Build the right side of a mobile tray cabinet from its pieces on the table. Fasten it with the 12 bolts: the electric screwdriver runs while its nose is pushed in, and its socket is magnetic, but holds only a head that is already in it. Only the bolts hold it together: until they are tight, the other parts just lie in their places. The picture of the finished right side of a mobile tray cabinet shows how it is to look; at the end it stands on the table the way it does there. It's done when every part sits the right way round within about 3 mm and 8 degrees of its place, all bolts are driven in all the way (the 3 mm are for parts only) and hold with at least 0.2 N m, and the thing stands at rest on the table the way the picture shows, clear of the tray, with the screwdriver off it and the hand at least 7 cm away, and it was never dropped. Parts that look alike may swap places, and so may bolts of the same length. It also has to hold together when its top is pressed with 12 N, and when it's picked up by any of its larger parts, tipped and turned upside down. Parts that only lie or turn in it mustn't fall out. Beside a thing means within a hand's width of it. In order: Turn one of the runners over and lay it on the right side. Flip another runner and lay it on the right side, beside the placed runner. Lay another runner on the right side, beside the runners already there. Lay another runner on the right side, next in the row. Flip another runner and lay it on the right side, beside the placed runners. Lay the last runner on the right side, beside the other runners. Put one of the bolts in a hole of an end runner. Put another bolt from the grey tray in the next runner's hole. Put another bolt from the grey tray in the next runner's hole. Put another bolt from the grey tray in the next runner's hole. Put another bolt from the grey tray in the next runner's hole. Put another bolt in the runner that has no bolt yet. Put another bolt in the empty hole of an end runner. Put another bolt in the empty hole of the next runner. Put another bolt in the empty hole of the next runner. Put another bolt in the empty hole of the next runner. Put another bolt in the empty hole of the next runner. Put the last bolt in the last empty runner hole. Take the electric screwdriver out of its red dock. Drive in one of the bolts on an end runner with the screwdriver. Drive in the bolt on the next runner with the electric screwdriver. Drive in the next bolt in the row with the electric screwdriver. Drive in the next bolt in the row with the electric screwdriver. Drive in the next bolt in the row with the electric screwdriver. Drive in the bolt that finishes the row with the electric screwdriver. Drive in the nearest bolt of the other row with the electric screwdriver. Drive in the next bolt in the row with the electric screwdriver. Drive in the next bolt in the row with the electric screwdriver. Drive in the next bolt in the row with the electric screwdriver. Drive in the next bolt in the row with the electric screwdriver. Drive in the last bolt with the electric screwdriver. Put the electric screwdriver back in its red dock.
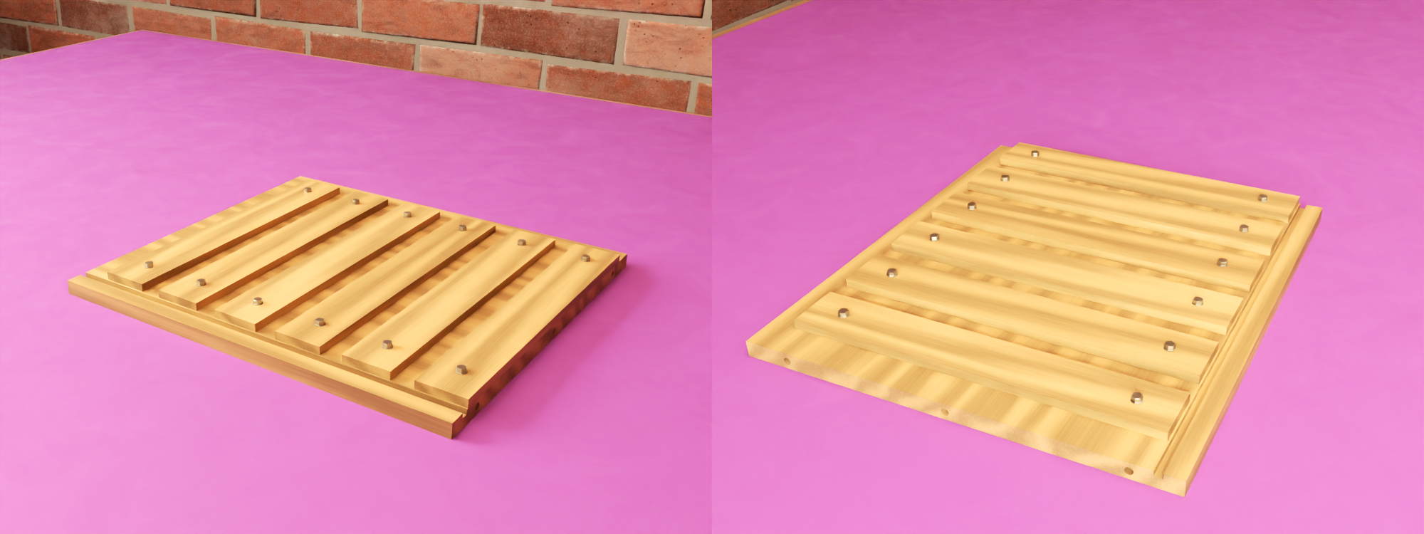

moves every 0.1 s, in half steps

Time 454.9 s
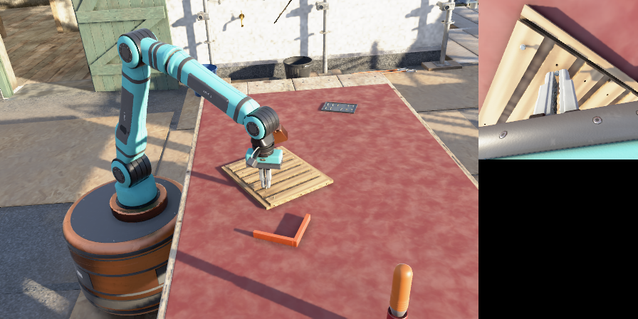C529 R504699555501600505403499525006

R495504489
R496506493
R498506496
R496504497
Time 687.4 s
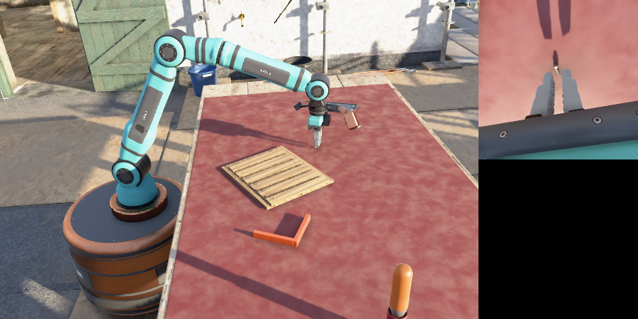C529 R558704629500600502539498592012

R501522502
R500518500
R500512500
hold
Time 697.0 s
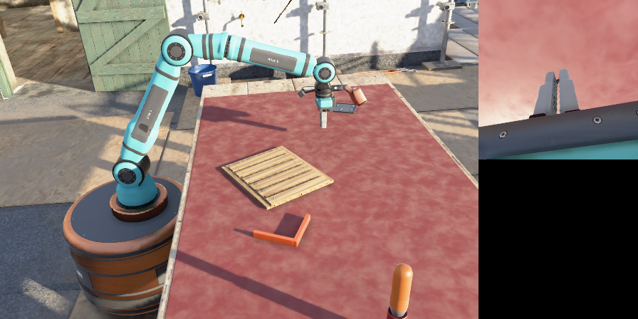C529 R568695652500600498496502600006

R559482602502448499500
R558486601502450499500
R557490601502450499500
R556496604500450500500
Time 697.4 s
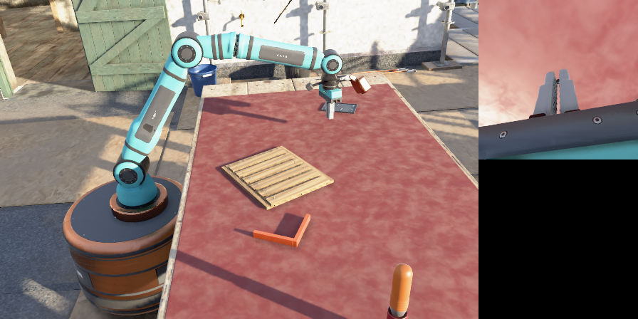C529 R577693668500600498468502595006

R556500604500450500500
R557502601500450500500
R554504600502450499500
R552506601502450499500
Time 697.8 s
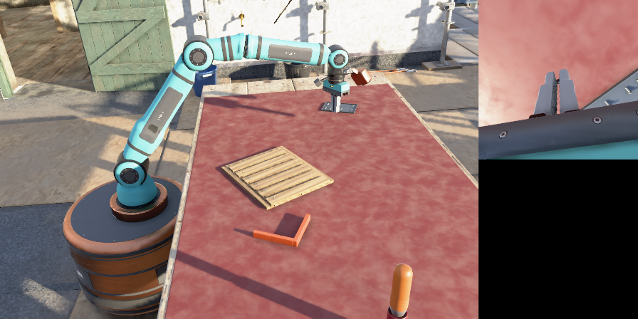C529 R586694684500600498444502583006

R551508604502450499500
R553508608502450499500
R553510603500450500500
R553512599500450500500
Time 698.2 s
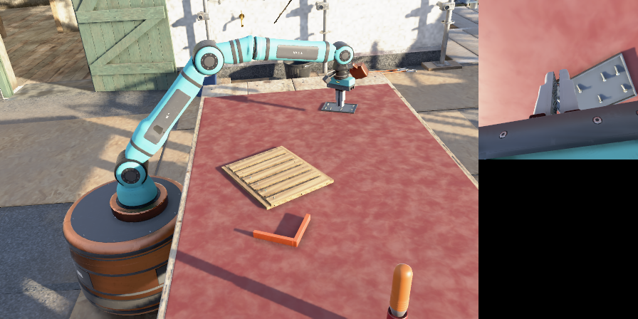C529 R593695698500600498426501567006

R551520591500452500500
R548528583502456499500
R541538569502464499500
R533544553502472499500
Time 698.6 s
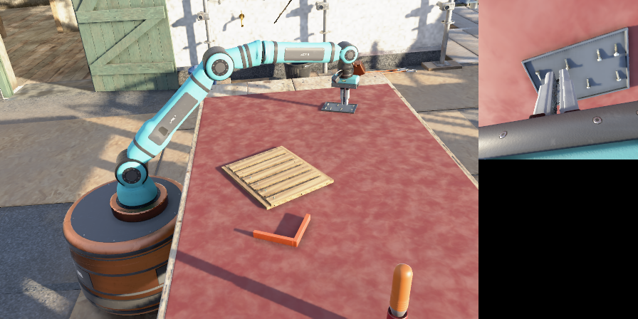C529 R602700713501600498411501545006

R521540534500482500500
R512530519500490500500
R505518506
R500508500502498499508
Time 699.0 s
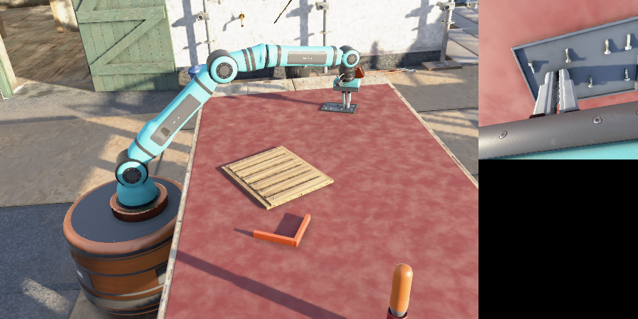C529 R604706717500600498408501540006

R499504498
R499500498500500500515
R499498498500500500505
hold
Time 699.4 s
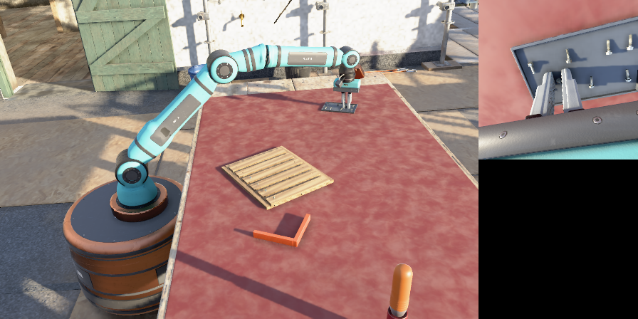C529 R604706717500600499408501539011

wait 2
R497496499
R497494499
R499486503504500498500
R501474506509500496505
R504464513518500491500
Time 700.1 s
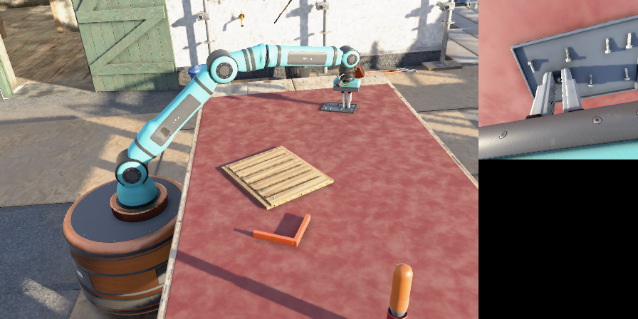C529 R604705717501600500408501539016

R507460519527500487500
R507464519530500488500
R508472516524500490500
R505482511517500494500
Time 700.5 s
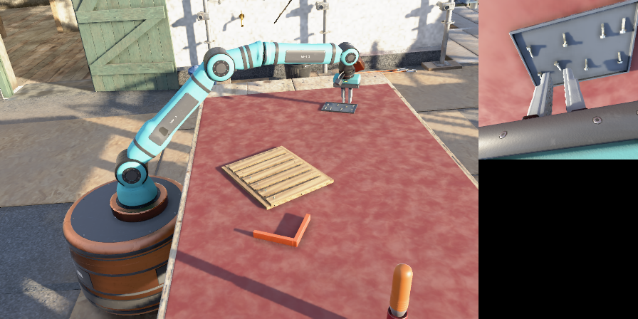C529 R605700720507599514408501539016

R504490507509500496503
hold
R498496501504500498495
R497496499502500499500
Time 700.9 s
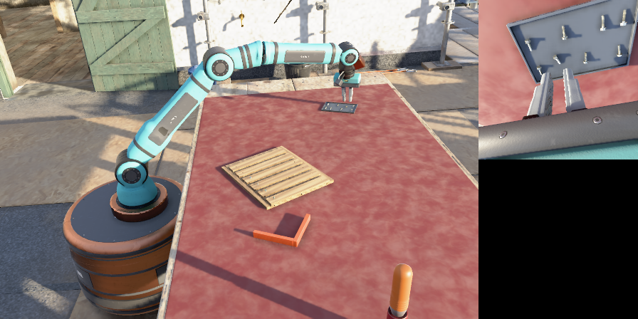C529 R606699721509598518408501539014

hold
hold
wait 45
R498498496504496498500
R498498496507490496500
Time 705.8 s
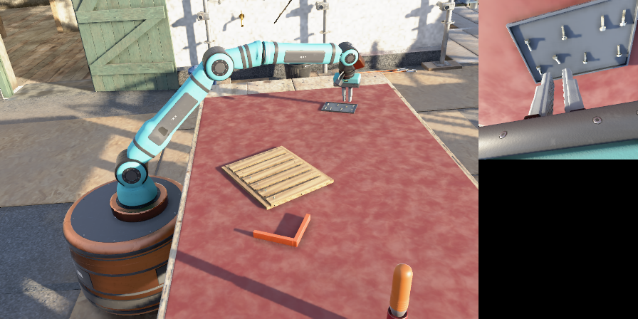C529 R606699721509598518408501539014

R496498493515482495500
R495496494522474491503
R494498492527468491500
R494498492531466491500
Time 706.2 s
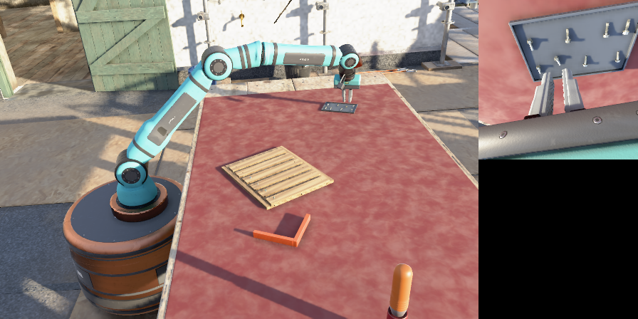C529 R606699720509595528404501528014

R495500494536470491500
R495500494541476493497
R494502496546484493500
R495504498548492494500
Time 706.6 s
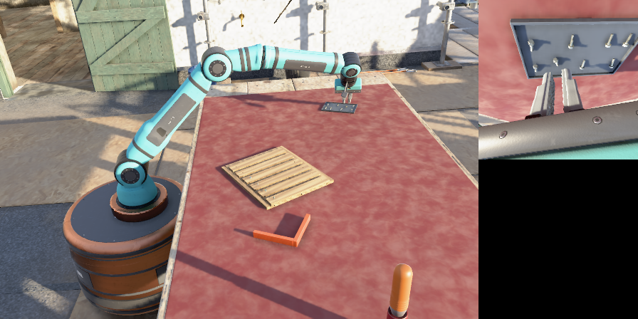C529 R605700720507587548401500514012

R496504497550496493500
R496504497548500494500
R497504495546500493500
R498506496538500495500
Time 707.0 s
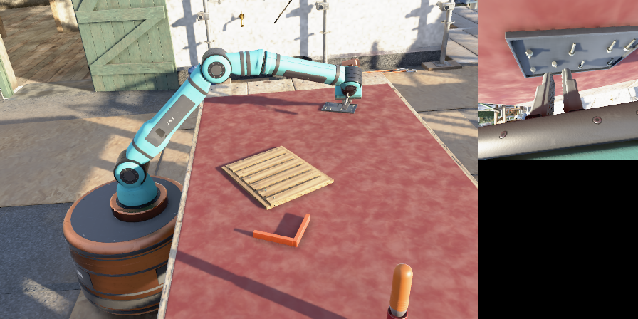C529 R604702720508572569401500512012

R498506496527500496500
R496508497
R497508499508500498500
R498508501
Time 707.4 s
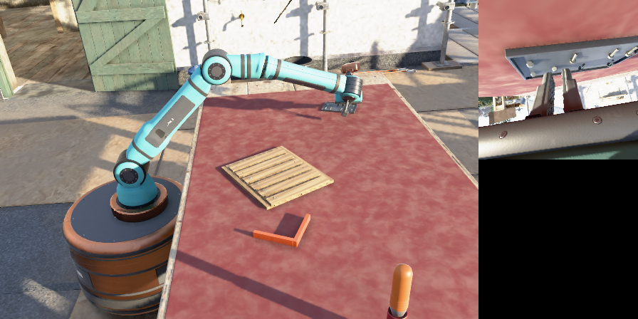C529 R604703719510563577401500512012

R500508500
hold
hold
hold
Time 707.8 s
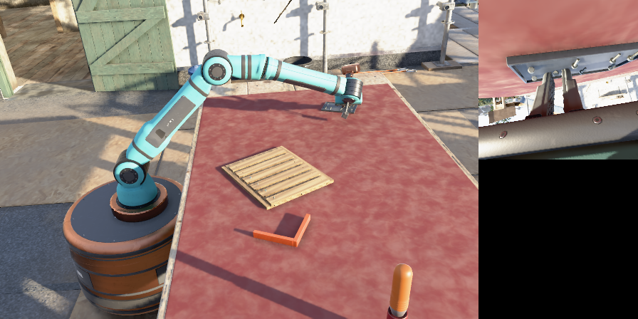C529 R604704719510563577401500512012

hold
R497498499500500500488
hold
hold
hold
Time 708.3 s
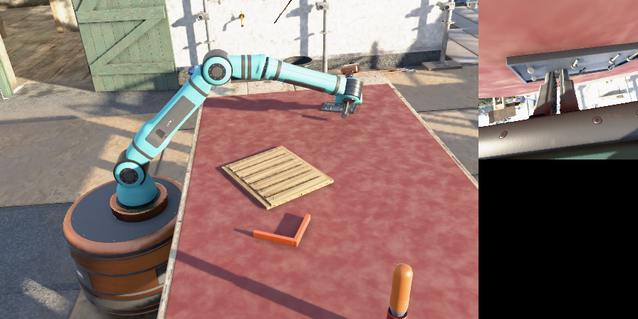C529 R604704719510563577401500512006

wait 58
R496490496498500501500
R488480490
R469464469494502501500
R446454444489502501500
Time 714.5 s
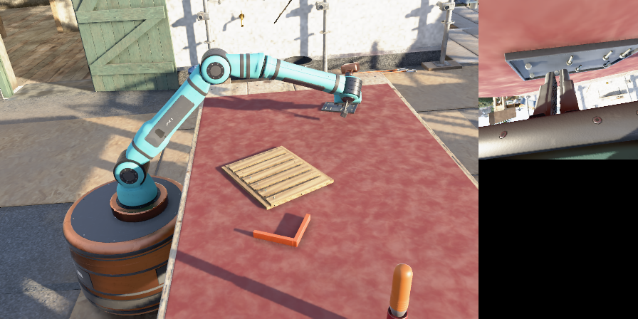C529 R602702717509564576401500513006

R424452422485502501500
R410458408483502502500
R401468399481502503500
R398472392479504503500
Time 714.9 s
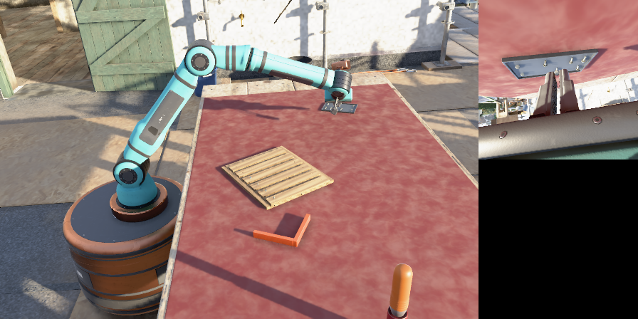C529 R589696703510570571401500514006

R394476385478504504500
R392480381476504505500
R392484381476502505500
R394486385478502504500
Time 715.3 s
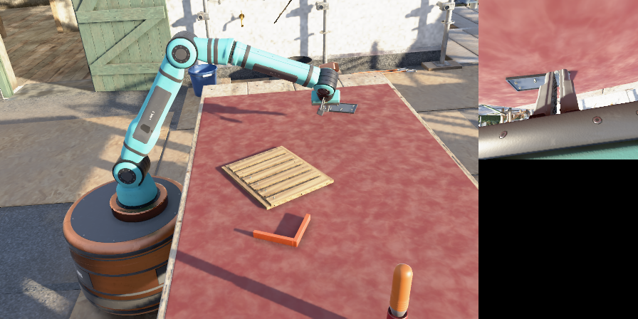C529 R573693684510578562401500516006

R393490388478502504500
R392494388478504504500
R392496388478504504500
R393496388478504506500
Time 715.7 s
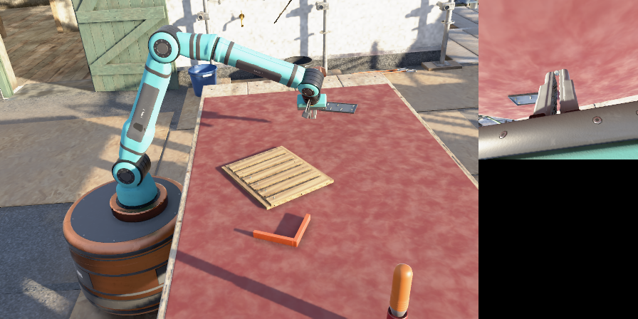C529 R557692667510585552402501518006

R398498388478504506500
R400500387477504507500
R398502388476502505500
R396502388476502505500
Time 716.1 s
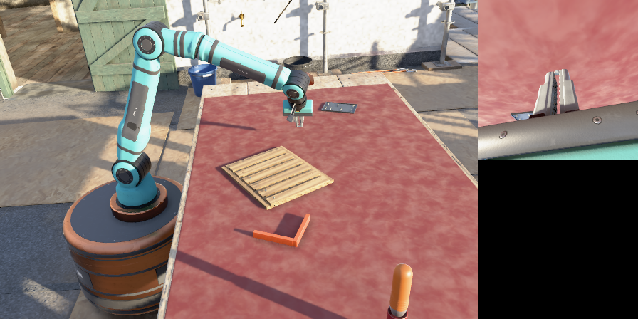C529 R541692649508590542402500519006

R396504388478502504500
R395504387478504506500
R397504386478504506500
R395502387477504507500
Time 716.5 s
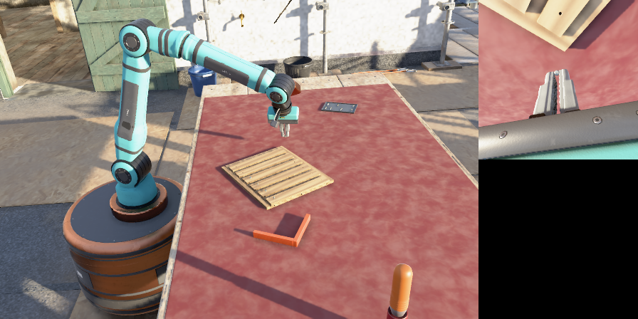C529 R527693634507594533402500521006

R392502386476504505500
R390500385476504505500
R392500381476504505500
R394500380477504507500
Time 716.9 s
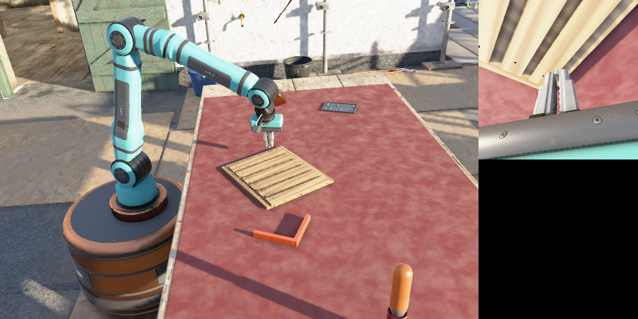C529 R511693616506597522403500523006

R398502383477504507500
R399506389478504506500
R402510401480502505500
R410514413483502506500
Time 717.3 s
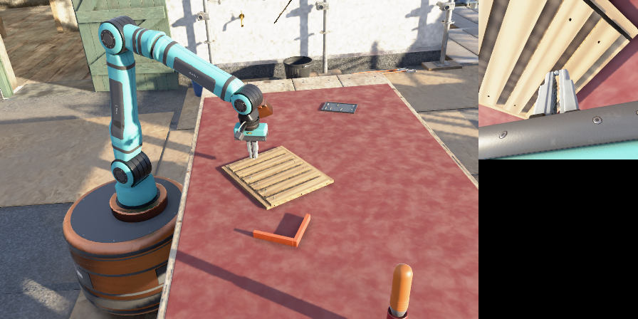C529 R495695598503599511403500525006

R431516436487502504500
R455516458490502503500
R475512477
R485506487496500502500
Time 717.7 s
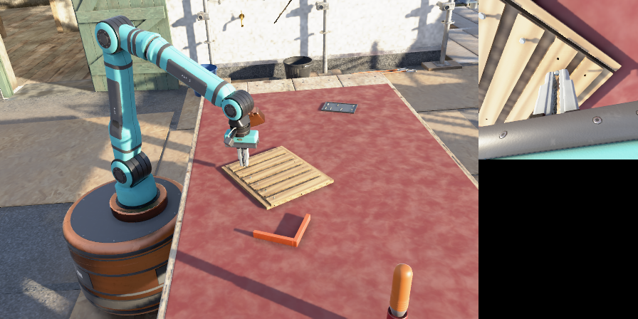C529 R486697589501600505403500525006

hold
R495500498
hold
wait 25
R497500499
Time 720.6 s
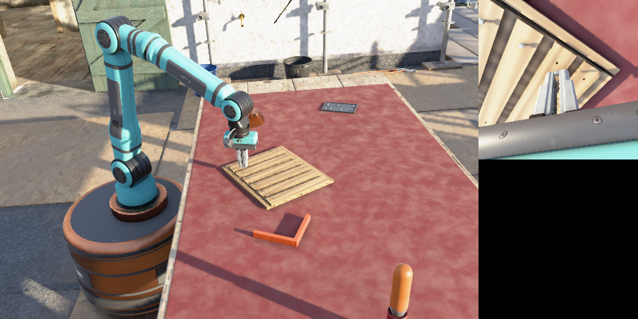C529 R486698589501600505403499525006

R494502492
R492506488
R492508488
R494510492
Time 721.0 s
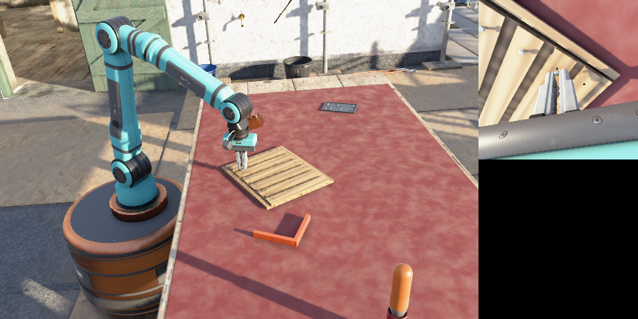C529 R485699587501600505403499525006

R496508497
R496506500
hold
R497502499496500500500
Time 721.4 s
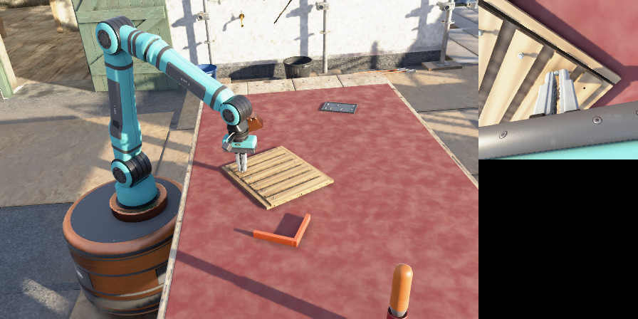C529 R485700587501600505403499525006

R500500500486500503500
R499502503474500506500
R499502503465500511500
R498502505457500512500
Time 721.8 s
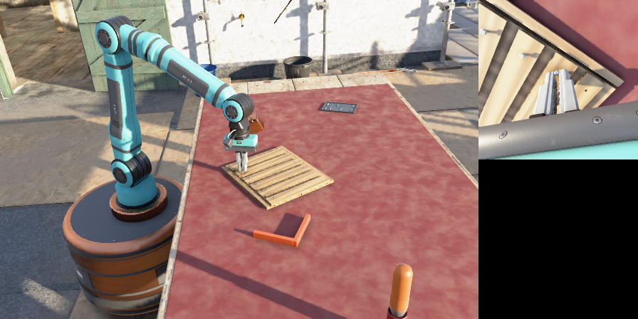C529 R485701587497600492403500525006

R500500504453500514500
R501500506453500512500
R501500506454500511500
R501500506461500508500
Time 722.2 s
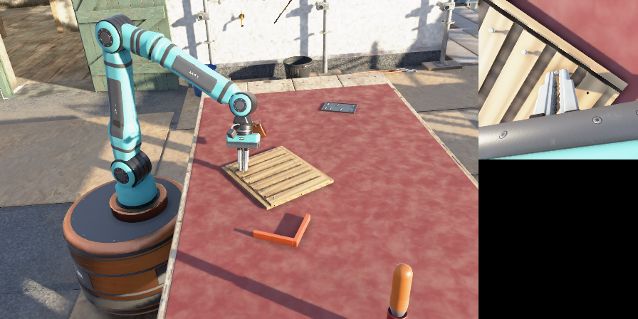C529 R485701587491594467403500526006

R500500504474498506500
R500500504
hold
hold
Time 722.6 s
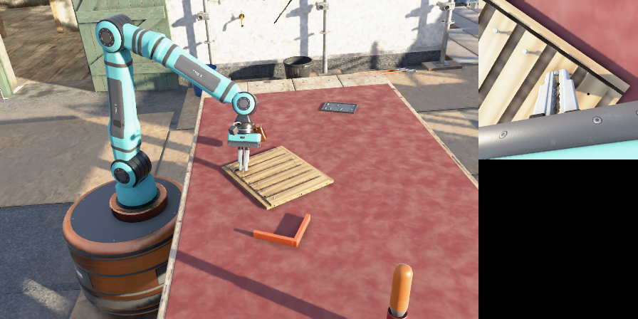C529 R485702587489591459403500525006

hold
hold
hold
hold
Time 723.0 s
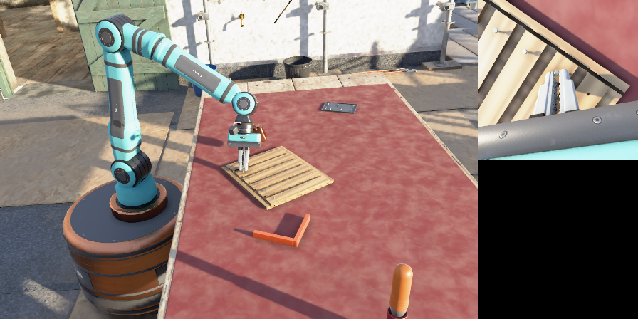C529 R485702587489591459403500525006

hold
hold
hold
hold
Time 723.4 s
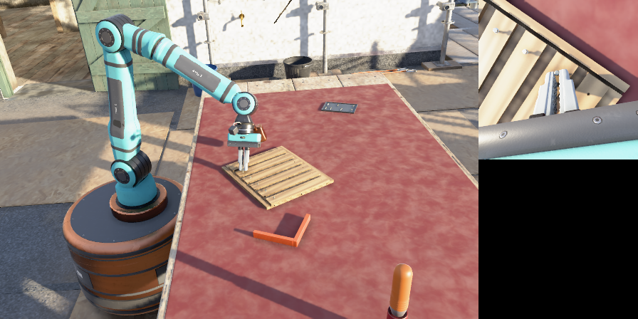C529 R485702588489591459403500525006

hold
hold
hold
hold
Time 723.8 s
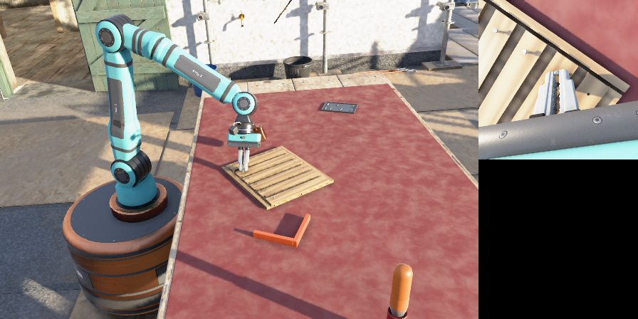C529 R485702588489591459403500525006

hold
hold
hold
hold
hold
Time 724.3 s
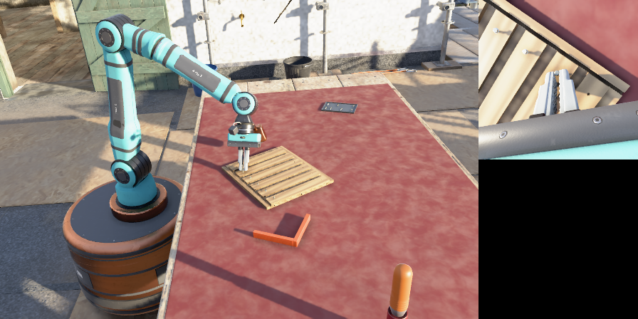C529 R485702588489591459403500525006

hold
hold
hold
hold
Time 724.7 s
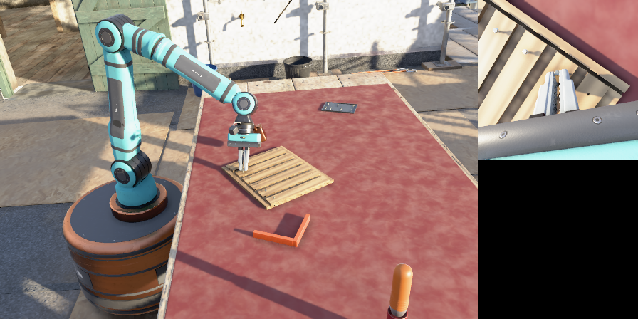C529 R485702588489591459403500525006

hold
hold
hold
hold
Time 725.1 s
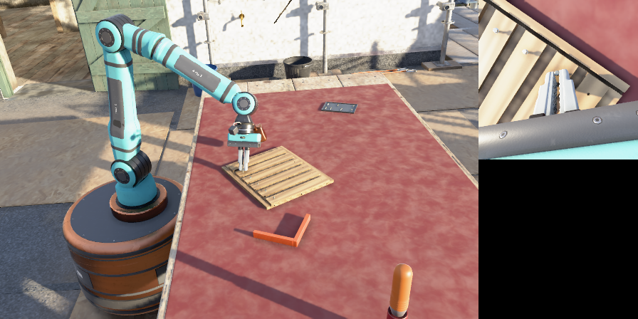C529 R485702588489591459403500525006

hold
hold
hold
hold
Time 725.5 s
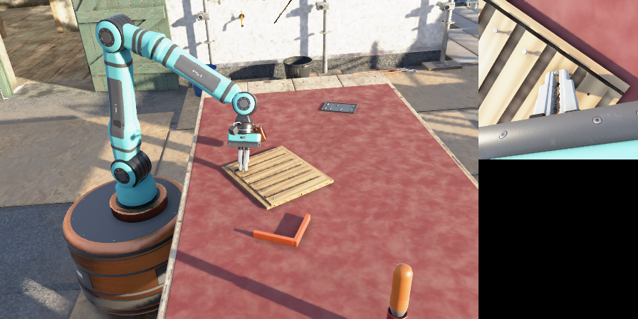C529 R485702588489591459403500525006

hold
hold
hold
hold
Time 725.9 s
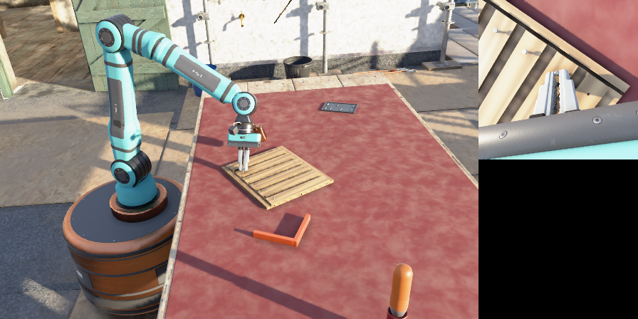C529 R485702588489591459403500525006

hold
R499498503502500499514
R499498503502500499503
R499500503500500500503
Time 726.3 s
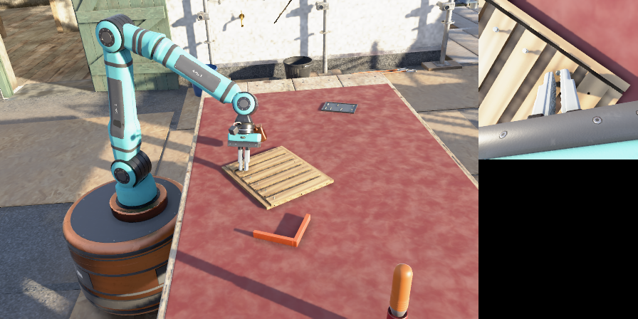C529 R486702588489591459403500525008

hold
hold
hold
R499494503
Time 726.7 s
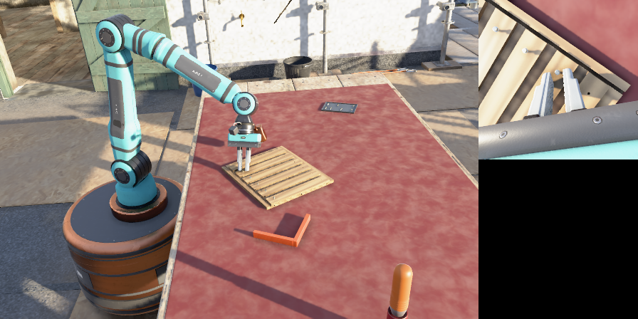C529 R486702588489591459403500525015

R498482505
R499468507
R498458510
R499456512
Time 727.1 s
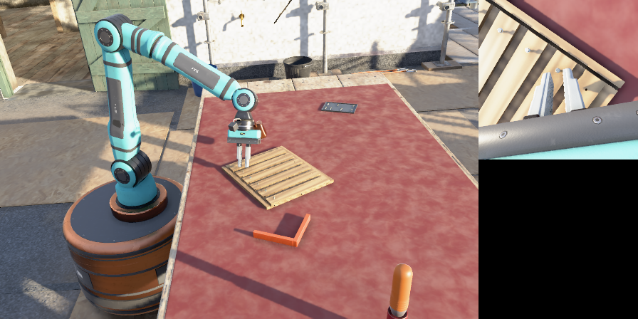C529 R486698589489591459403500525015

R500464509
hold
R499488503
hold
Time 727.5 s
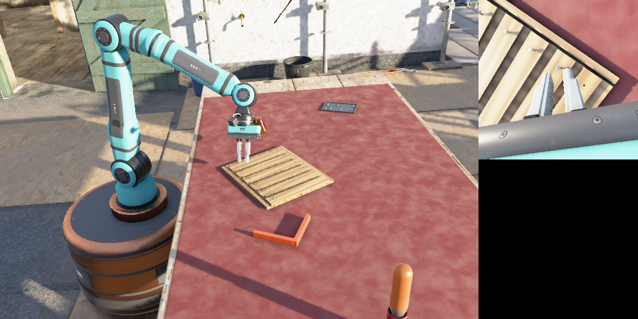C529 R486695589489591459403500525015

hold
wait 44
R501496506502504499500
R507494514502510499500
R519492531504522498500
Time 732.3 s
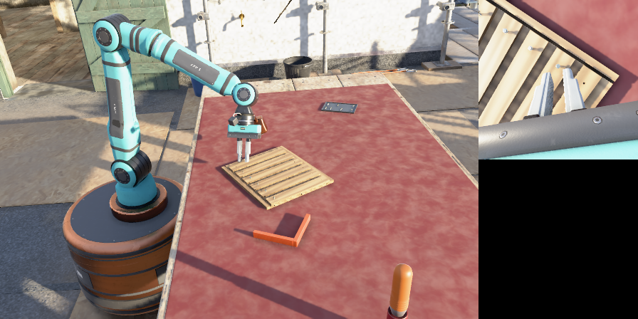C529 R486694590488591460404500527015

R529494546504532498500
R541494560504542498500
R545494569505546497500
R552494575505550497500
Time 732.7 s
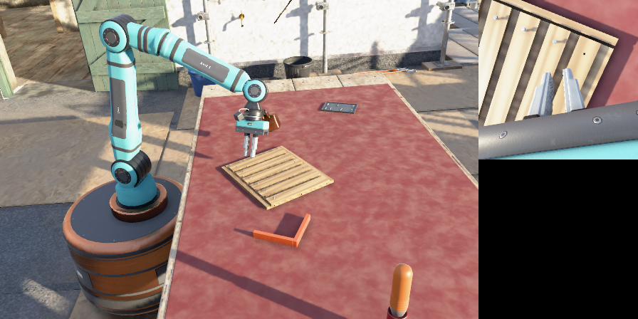C529 R492694599482592465412500547015

R555492575504552496500
R558492576504552496500
R557492575504552496500
R558492576506552495500
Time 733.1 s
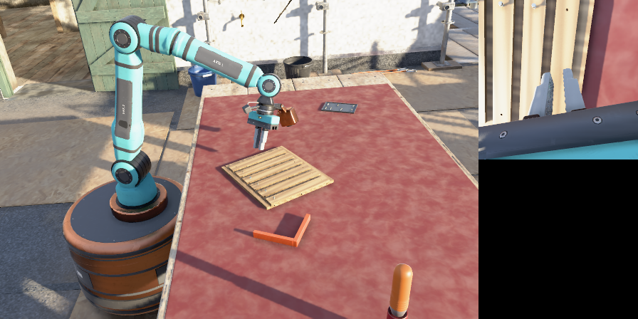C529 R501693611475593473429501570015

R558494576506554495500
R558496576505554493500
R558496576504554494500
R557496575504552494500
